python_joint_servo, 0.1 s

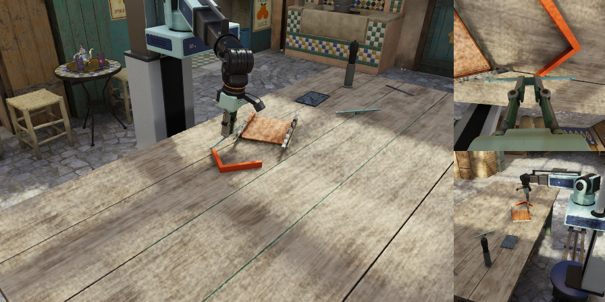R joints 29 81 90 90 -6 -87 139, 570 -312 85, -15 -4 -99, 23 -97 1, 17. Torso joints 680. Base. Camera 1288 -1081 610, -59 63 -50, 73 68 0
arm.servo_j([0.500, 1.413, 0.090, 0.090, -0.110, -1.523, 2.426])
arm.gripper.move(0.017)
torso.move(0.680)
base.move(0.000, 0.000, 0.000)

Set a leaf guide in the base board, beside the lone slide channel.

arm.servo_j([0.371, 1.396, 0.082, 0.082, -0.199, -1.641, 2.484])
arm.gripper.move(0.000)
